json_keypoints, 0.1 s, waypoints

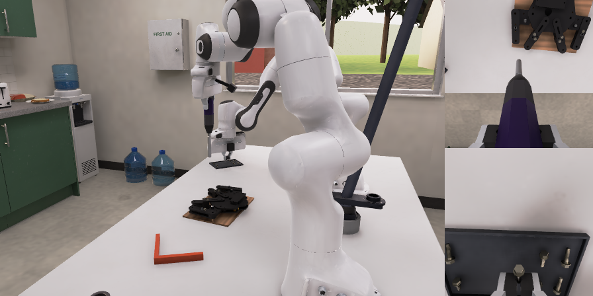R 570 -510 34, 0 0 -100, -70 -71 0, 3. L 505 -114 358, 1 0 -100, 0 100 0, 34. Camera 17 1080 545, 33 -91 -26, -94 -34 -1
{"right": {"points": [570.2, -510.5, 154.4, 578.3, -502.2, 34.4, 562.1, -518.7, 34.4]}, "left": {"points": [503.8, -114.4, 477.7, 504.9, -87.6, 357.7, 504.8, -141.2, 357.8]}}

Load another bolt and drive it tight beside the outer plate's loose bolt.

{"right": {"points": [569.0, -507.2, 188.7, 577.6, -497.8, 68.8, 560.7, -515.0, 68.7]}, "left": {"points": [502.7, -113.9, 478.9, 504.0, -92.0, 358.9, 503.9, -136.0, 358.9]}}
